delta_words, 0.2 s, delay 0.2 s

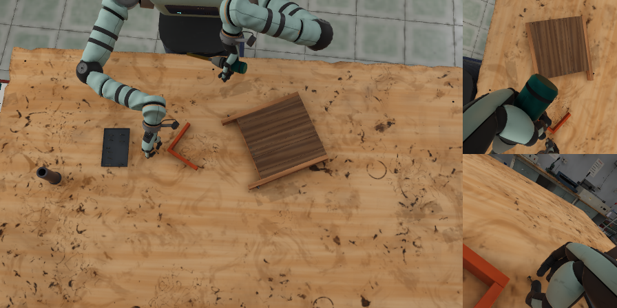R -269 1456 386, 17 98 -11, -59 1 -81, 2, tips 14 28 90, 15 50 92, 5 36 62. L -19 1139 533, -43 39 -81, -29 -91 -29, 0, tips 15 -44 99, 20 -44 104, 4 -34 100. Base. Camera 1466, 1 97 25, 100 -1 0

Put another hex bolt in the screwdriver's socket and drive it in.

R right 1 down 14 near 2 ccw 1 open 1t500500501i499500500m500500500 L up 1 tipaway 0t510484490i496519490m500501500
